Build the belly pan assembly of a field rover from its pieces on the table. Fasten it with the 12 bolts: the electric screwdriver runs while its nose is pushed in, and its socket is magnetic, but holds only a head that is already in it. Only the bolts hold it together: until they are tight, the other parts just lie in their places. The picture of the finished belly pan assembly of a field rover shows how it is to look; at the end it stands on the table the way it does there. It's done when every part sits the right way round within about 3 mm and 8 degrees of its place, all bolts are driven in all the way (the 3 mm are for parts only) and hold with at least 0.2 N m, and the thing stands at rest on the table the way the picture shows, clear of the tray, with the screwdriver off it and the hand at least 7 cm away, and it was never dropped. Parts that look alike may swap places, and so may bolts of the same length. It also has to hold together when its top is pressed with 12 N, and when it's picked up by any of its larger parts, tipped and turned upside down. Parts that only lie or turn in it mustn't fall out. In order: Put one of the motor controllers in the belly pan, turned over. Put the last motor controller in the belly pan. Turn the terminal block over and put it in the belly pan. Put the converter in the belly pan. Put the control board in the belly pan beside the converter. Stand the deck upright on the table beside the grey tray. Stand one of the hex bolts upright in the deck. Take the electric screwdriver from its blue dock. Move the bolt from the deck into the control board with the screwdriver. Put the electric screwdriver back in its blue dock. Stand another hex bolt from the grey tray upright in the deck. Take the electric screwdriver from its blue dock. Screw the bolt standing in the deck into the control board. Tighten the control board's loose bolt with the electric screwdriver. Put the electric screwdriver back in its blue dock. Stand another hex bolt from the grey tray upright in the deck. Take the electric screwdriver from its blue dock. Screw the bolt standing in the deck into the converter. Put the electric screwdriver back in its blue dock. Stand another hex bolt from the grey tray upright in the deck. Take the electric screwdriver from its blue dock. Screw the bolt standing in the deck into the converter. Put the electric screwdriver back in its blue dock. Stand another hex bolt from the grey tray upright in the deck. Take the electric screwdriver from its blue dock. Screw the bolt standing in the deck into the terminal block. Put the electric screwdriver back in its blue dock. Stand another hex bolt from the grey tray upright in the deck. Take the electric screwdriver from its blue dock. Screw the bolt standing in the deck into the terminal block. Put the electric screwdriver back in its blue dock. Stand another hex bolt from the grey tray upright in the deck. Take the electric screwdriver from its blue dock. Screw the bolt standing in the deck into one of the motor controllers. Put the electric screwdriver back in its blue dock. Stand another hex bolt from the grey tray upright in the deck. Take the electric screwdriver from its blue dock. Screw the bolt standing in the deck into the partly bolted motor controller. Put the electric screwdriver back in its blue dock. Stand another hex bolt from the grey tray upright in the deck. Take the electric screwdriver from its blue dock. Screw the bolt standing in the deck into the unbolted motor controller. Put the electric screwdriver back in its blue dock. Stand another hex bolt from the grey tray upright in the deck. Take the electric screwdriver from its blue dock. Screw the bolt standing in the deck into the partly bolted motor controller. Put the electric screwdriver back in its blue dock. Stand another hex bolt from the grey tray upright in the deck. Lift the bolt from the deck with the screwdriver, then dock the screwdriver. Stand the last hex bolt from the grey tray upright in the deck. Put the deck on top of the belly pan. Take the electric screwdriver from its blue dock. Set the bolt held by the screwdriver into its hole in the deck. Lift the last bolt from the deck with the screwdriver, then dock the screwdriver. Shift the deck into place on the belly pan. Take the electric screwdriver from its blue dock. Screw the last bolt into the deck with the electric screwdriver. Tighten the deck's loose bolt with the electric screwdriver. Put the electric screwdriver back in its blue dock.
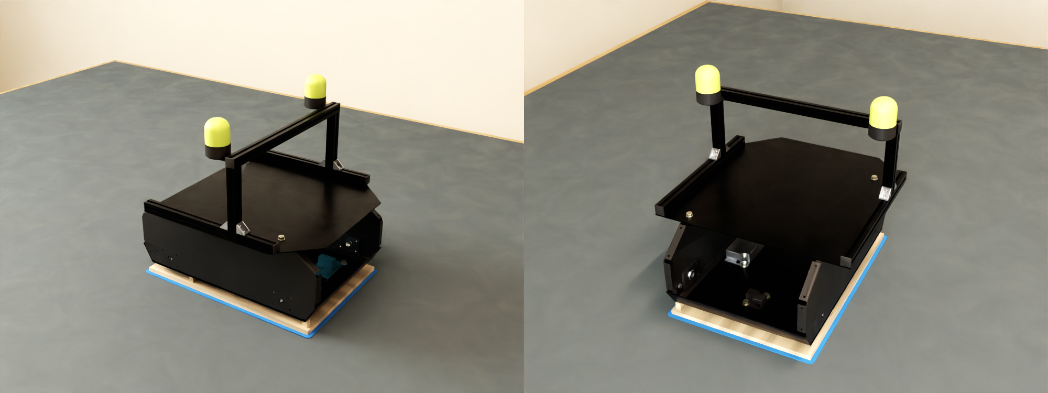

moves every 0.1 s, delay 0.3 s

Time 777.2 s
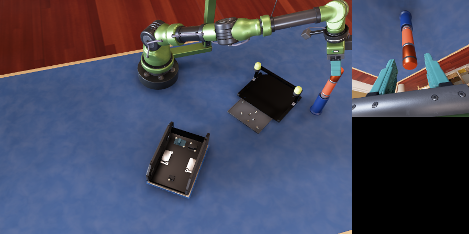C555 R634712448535593491529499596052e540681458

R464530496501482506500e470505465
R461531496501480507497
R460530496500480507500
R460530495499480507497e472506476
R459530495499480507500
